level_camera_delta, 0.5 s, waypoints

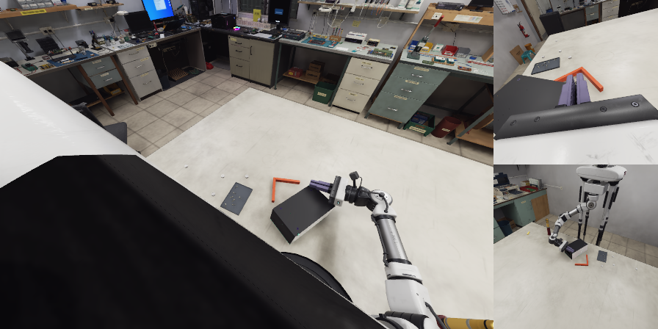R 279 593 393, -83 25 50, 51 0 86, 6. Base. Head 35 50. Camera 711, 0 77 64, 100 0 0

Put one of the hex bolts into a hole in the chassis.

R498503500500500500494 E499500
